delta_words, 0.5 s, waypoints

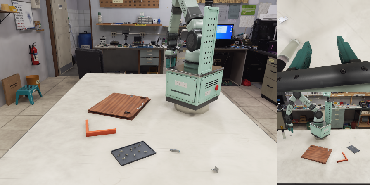R 240 335 1561, 0 100 0, -63 0 -78, 60. Camera 487, 0 33 94, 100 -1 0

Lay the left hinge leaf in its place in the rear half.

R right 144 down 48 away 78 tipaway 0
